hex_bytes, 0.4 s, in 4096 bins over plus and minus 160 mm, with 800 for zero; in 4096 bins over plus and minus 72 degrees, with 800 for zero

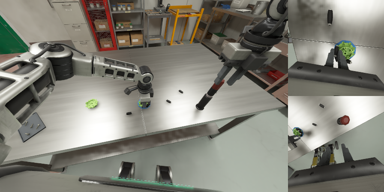R 291 231 264, 0 100 0, 100 0 -9, 34. L 1 465 325, -1 100 -3, -7 3 100, 13. Base. Head 5 50. Camera 501, 0 77 64, 100 0 0

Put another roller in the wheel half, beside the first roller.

800800800800800800AFB7E47FE8028017E5800ECC800800800800800
